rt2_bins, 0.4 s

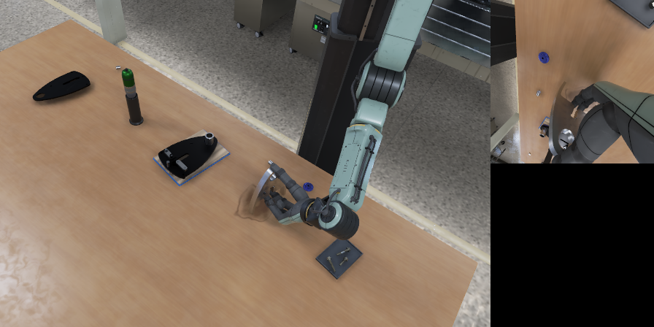R 309 -237 124, -72 -70 -2, 2 1 -100, 99, tips 20 -1 149, 30 116 150, 8 117 150, -13 52 68. Base. Camera 973 -292 998, -63 -3 -77, -13 99 7

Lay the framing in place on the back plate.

0 111 107 134 132 89 102 69 128 128 128 128 128 128 128 128 128 128 128 128 128 128 128
